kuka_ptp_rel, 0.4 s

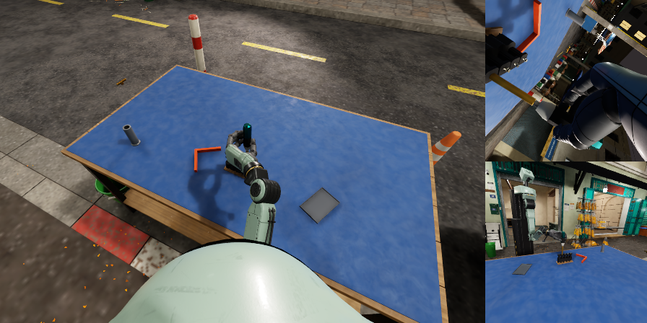R joints 18 -3 124 44 -51 -126, 643 -72 228, 92 -38 -13, 37 93 -7, 23, tips 18 32 149, 27 74 150, 5 74 150, -16 73 146. Torso joints 597. Base. Camera 102 -7 810, 61 -6 -79, -10 -100 0

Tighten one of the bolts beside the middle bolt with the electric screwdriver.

GRIP(8.5)
